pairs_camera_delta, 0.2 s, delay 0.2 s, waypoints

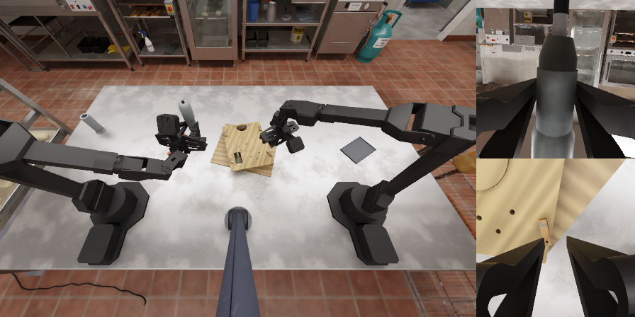R 153 -54 677, -1 50 87, 90 -37 22, 20. L -156 -122 543, 17 -76 62, -99 -14 9, 29. Head 0 60. Camera 1412, 0 -50 -87

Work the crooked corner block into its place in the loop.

R: position x=-7 y=+22 z=+13 rotation rx=-0.3 ry=-1.5 rz=-3.3 | L: position x=+1 y=+1 z=+1 rotation rx=-0.1 ry=-0.5 rz=+0.2 grip=-10 | head pan=-0.2 tilt=+0.0
